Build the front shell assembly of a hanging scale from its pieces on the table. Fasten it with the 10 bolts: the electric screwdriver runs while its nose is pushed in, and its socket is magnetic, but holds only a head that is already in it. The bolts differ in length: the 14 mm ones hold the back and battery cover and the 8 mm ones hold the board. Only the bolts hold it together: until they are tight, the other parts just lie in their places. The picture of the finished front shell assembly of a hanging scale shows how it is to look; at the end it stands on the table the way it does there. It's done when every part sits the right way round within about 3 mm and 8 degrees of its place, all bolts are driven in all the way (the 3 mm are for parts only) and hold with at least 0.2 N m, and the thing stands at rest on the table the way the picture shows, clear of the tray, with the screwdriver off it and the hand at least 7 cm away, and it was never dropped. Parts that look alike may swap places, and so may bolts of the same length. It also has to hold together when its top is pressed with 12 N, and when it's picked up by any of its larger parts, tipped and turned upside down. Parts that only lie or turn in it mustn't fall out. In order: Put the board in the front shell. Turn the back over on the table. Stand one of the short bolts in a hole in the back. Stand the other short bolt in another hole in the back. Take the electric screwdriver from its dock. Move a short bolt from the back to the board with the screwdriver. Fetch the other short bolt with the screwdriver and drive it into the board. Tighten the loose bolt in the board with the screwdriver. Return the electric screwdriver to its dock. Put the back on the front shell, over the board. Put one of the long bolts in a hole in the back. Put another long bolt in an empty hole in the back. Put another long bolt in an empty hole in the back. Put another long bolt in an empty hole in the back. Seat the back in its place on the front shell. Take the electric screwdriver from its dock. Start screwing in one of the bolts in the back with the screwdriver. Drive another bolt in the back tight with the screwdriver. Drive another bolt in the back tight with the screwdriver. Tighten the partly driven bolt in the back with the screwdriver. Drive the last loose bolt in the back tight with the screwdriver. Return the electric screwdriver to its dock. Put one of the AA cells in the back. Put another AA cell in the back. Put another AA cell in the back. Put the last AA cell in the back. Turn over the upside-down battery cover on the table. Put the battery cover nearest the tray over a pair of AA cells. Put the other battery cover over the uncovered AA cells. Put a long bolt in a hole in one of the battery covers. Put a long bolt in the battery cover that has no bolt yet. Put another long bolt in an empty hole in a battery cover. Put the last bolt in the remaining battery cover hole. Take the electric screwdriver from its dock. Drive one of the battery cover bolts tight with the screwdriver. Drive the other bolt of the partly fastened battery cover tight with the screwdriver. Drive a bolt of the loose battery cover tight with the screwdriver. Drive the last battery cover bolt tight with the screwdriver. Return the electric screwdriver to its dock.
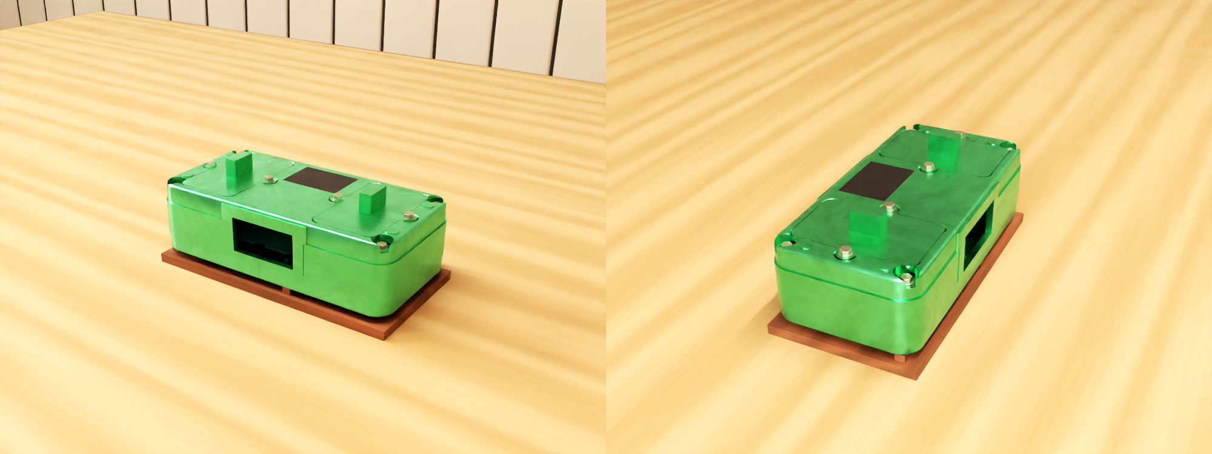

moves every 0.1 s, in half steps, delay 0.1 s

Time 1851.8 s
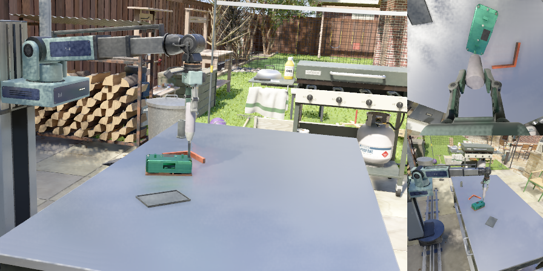C513 R492579691502600500456501590037e470525702

hold
R500512500
hold
hold
hold
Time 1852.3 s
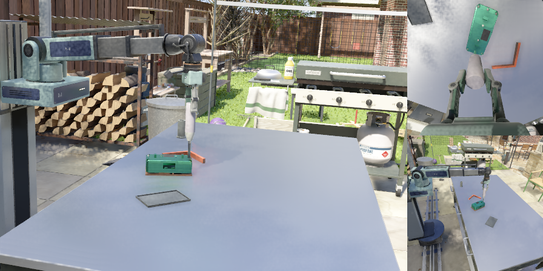C513 R492579691502600500456501590037e470525702

hold
hold
hold
hold
R501512498
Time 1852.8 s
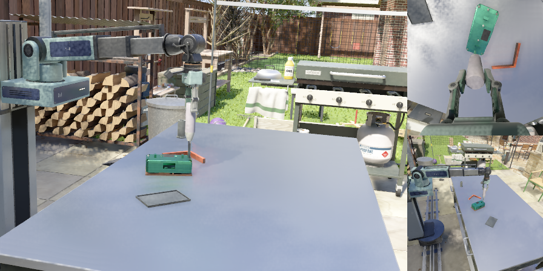C513 R492579691502600500455501589037e470525702

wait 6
R500512500
hold
hold
hold
hold
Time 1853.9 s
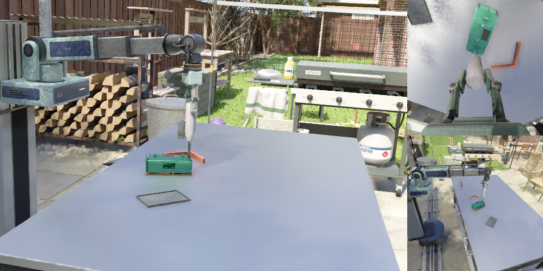C513 R492579691501600500456501590037e470525702

R500508500
R498502499
R494498498499500497500
R482498498501500491500
R467500495502500482500
R453504495503502473500
R444508494502502468500
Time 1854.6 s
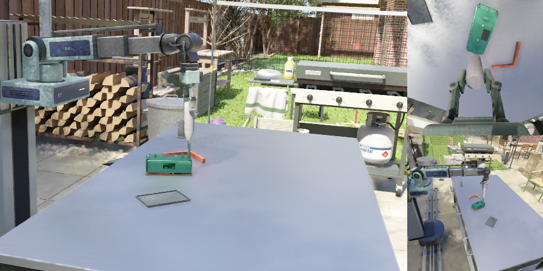C513 R490578690506600501456502590037e465524701

R441510494504500466500
R444512494502500468500
R450514495502500472500
R462512496500500478500
R473508497500500486500
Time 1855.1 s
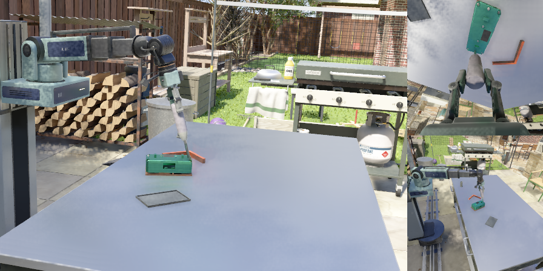C513 R478580689530595504458510590037e441528700

R487502498
R498496499
R507490500498500506500
R516486501497500512500
R523482501497500515500
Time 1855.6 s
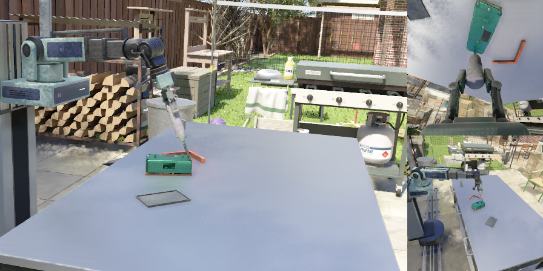C513 R475581689536593504458512590037e436530700

R528478502498502518500
R534478504498500521500
R543478505499500523500
R537482506498500521500
hold
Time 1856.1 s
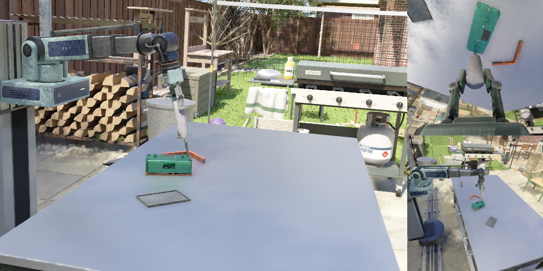C513 R482577689522598502457507590037e449525700

hold
hold
hold
hold
hold
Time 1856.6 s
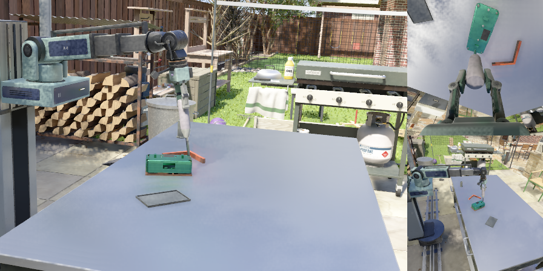C513 R485576690517599502457506590037e455523701

hold
hold
R500496500
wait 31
R500492500
R500486500
R497478501499500502500
R494470501498500506500
R492464504498500513500
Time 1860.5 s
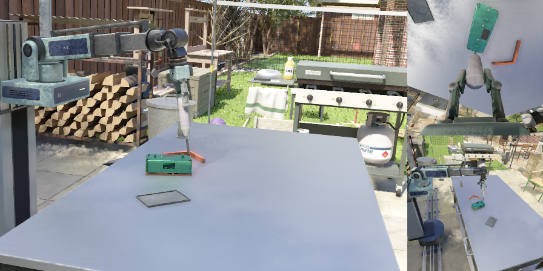C513 R484574690516599501457506590037e455522701

R491460503498500518500
R492468504499500519500
R492480504499500516500
R495498504499500512500
R496514502
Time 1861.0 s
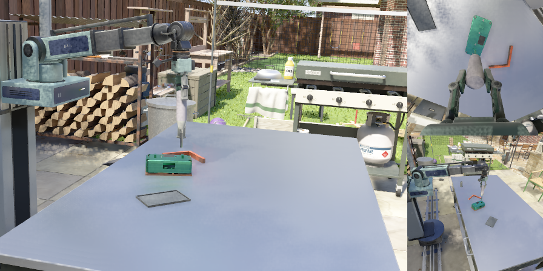C513 R483568690504600500456502590037e459516702

R497522501
R498522499
R498516499
R500510500499500502500
R500504500
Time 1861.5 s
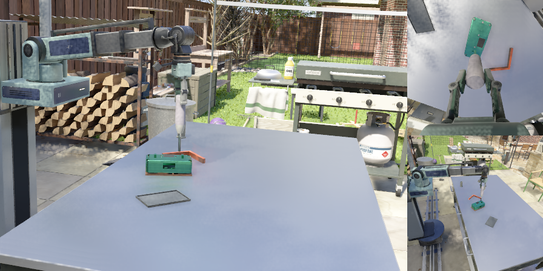C513 R482573690502600500456501590037e460519702

hold
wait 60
R498498499
R493500496501500498500
R487500491504500498500
R482502488505500496500
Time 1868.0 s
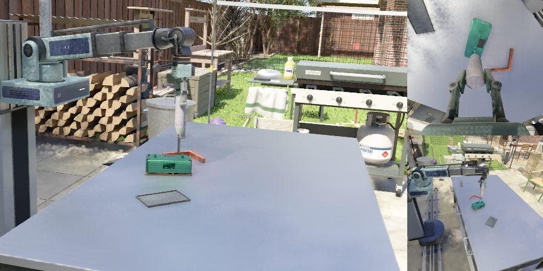C513 R482574690502600500456501590037e461520702

R481502485505500496500
R485502487
R488500489502500497500
R490500493
hold
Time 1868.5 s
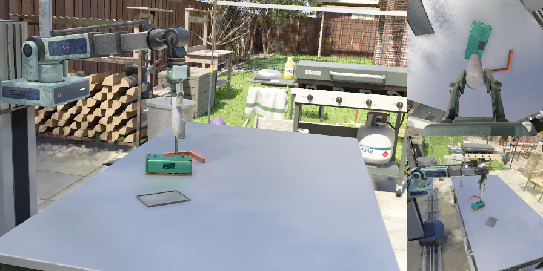C513 R479574687504600503456499590037e456521698

R497498498
hold
R498496499502500501500
hold
hold
R500498500
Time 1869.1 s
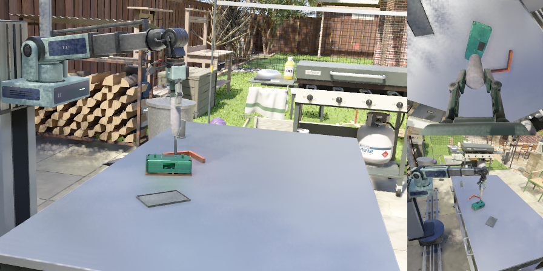C513 R478574687504600504456499590037e455521697

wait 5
R499500502
R499506502
R499510502
R502512501
R502512501
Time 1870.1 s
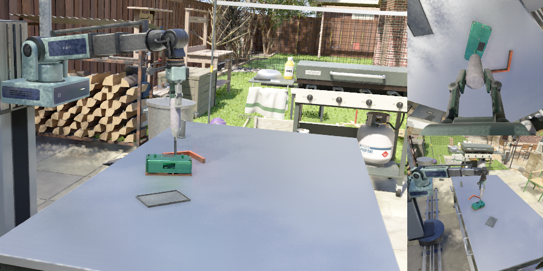C513 R478576687504600504456499590037e455522697

R500510500
R500510500500500500500
R500508500
hold
hold
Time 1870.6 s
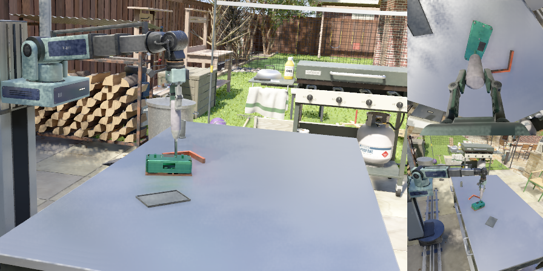C513 R478577687505600503456499590037e455523698

hold
R500500500
R502498501
R504496505496500502500
R506498509495500504500
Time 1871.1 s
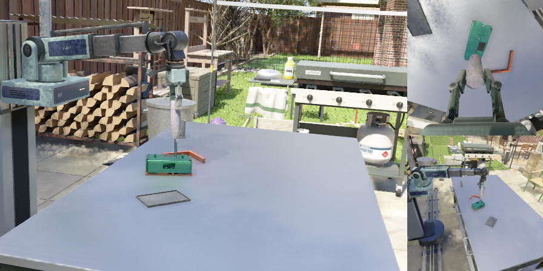C513 R478577687505600504456499590037e455523698

R509498511495500504500
R508498510495500504500
hold
hold
R502498501
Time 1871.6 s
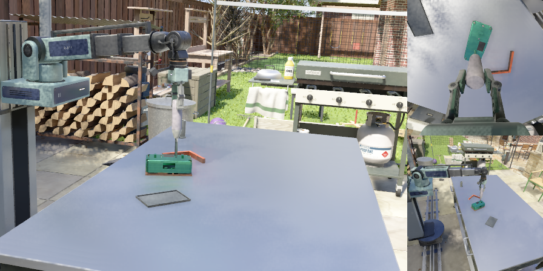C513 R480577689502600500456501590037e458523701

hold
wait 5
R500500500
R500504500
R500508500
R500510500
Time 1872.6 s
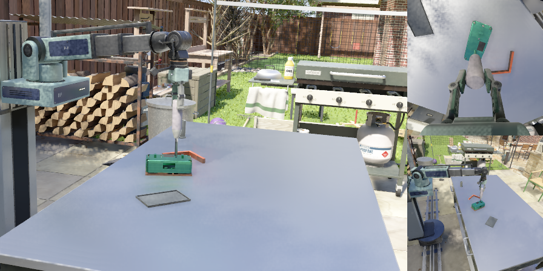C513 R480577689502600500456501590037e458523701

R500510500
hold
hold
hold
R502506501
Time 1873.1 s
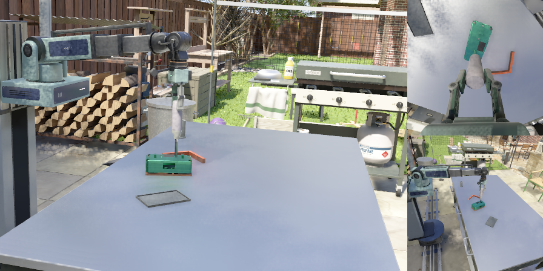C513 R480578689502600500456501590037e458524701

hold
hold
hold
hold
hold
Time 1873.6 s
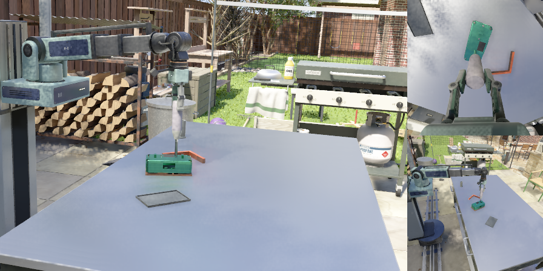C513 R480578689502600500456501590037e458524701

R500502500
R500498500
R500494500
hold
hold
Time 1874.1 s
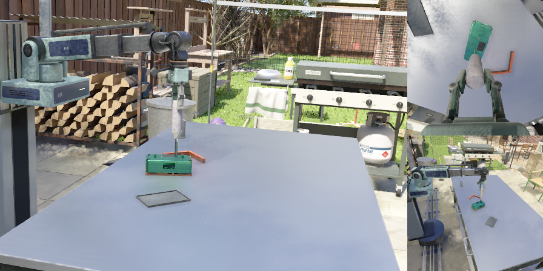C513 R480577689502600500456501590037e458523701

R500498500
hold
hold
hold
hold
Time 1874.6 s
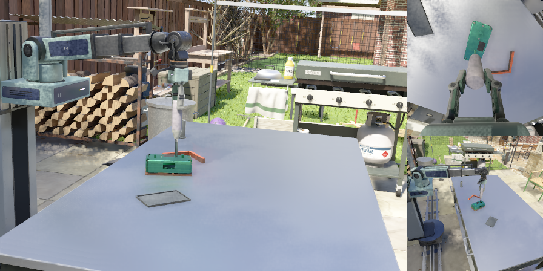C513 R480577689502600500456501590037e458523701

hold
hold
R500500500
R500504500
R500508500
R500512500
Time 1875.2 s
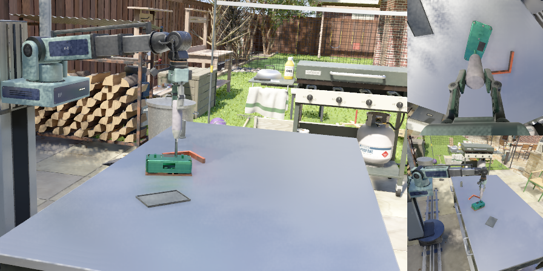C513 R480577689502600500456501590037e458523701

R500514500
R500510500
hold
hold
R502508501
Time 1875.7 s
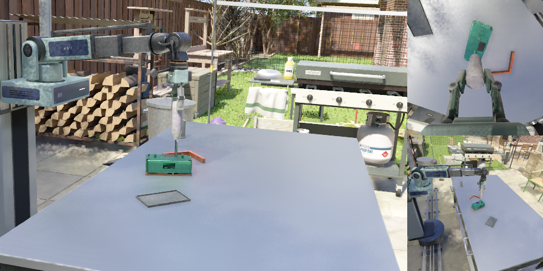C513 R480578689502600500456501590037e458524701

hold
hold
R500510500
hold
hold
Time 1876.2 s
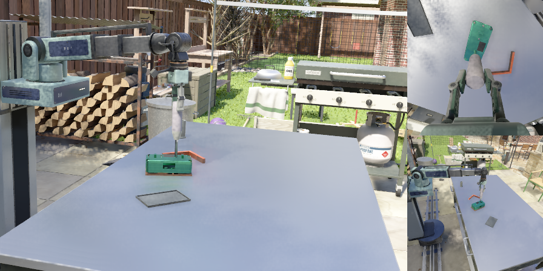C513 R480578689502600500456501590037e458524701

hold
hold
hold
R502510501
hold
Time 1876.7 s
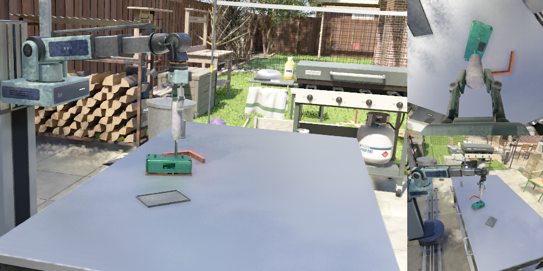C513 R480579689502600500456501590037e458524701

hold
hold
hold
R501510498
hold
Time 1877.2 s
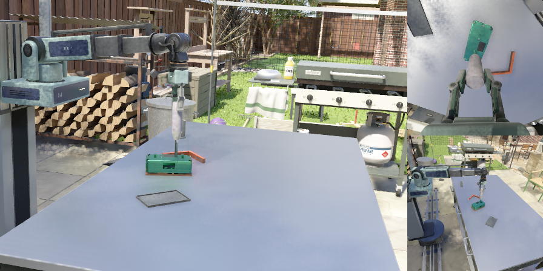C513 R480579689502600500456501590037e458525701

hold
hold
hold
R500510500
hold
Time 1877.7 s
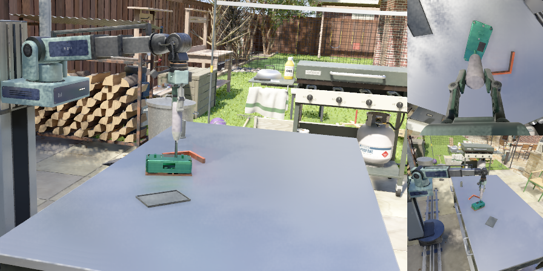C513 R480579689502600500456501590037e458525701

hold
R502510501
hold
hold
hold
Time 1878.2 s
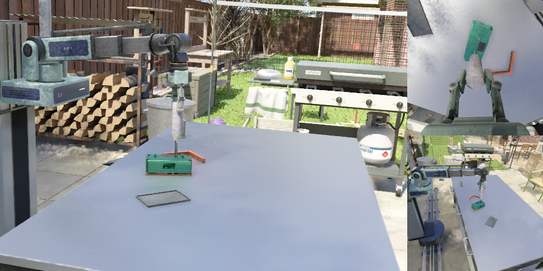C513 R480579689502600500456501590037e458525701

R500510500
hold
hold
hold
hold
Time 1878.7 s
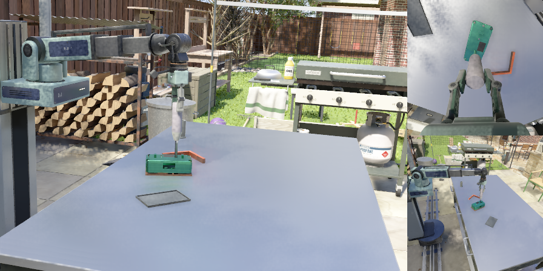C513 R480579689502600500456501590037e458525701

R500510500
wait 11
R502508501
R502502501
R496500499501500498500
R487498498503500492500
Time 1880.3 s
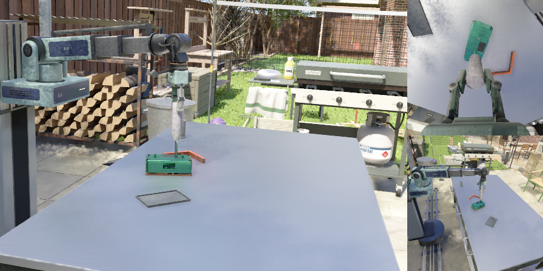C513 R480579689502600500456501590037e458525701

R473500497504500483500
R457504495502502475500
R447508496504502469500
R441512494505500465500
R444514494504500466500
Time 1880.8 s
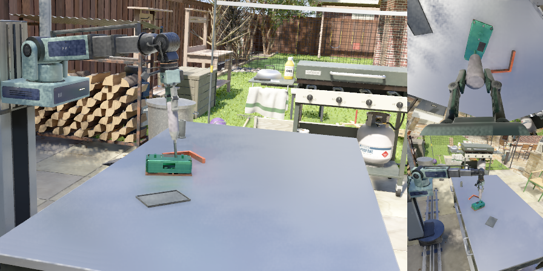C513 R474579688514599501457505590037e446525700

R448514494504500469500
R457512495502500475500
R469508499502500482500
R483504500
R494500501
